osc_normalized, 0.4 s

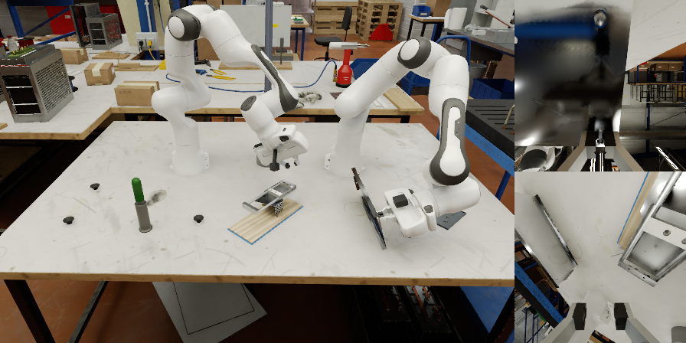R 340 86 184, 0 56 -83, -37 -77 -52, 30. L 575 361 126, 0 -94 -35, 100 0 0, 9. Camera 1457 -22 805, -86 -1 -51, -2 100 0

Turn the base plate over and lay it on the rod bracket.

[0.158, 0.439, -0.030, 0.378, -0.145, 0.157, 0.25, -0.001, 0.173, -0.002, -0.347, 0.000, -0.005, 1.00]
